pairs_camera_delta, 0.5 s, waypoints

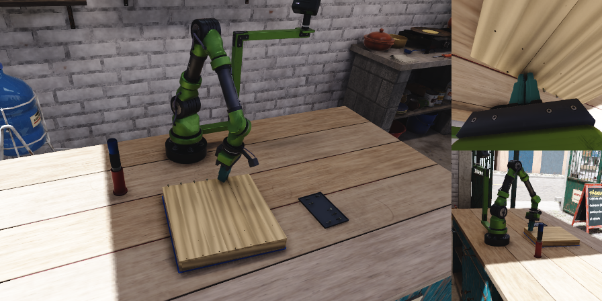R -9 90 1129, -23 76 61, -47 46 -75, 6. Camera 751, 5 -84 -55

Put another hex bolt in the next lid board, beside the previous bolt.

position x=+0 y=+0 z=+0 grip=+14
